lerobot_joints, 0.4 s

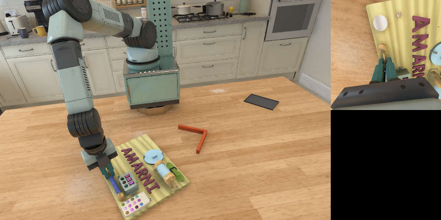R joints 37 61 22 97 -32 31 -22, 455 -196 34, -4 7 -100, -42 90 8, 10. Camera 945 -31 575, -84 8 -54, 13 99 -7
{"j1.pos": 37.1, "j2.pos": 61.4, "j3.pos": 21.5, "j4.pos": 97.1, "j5.pos": -31.7, "j6.pos": 31.3, "j7.pos": -22.4, "grip.pos": 11}

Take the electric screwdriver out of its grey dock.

{"j1.pos": 40.4, "j2.pos": 55.1, "j3.pos": 22.5, "j4.pos": 102.4, "j5.pos": -29.6, "j6.pos": 32.0, "j7.pos": -22.2, "grip.pos": 11}
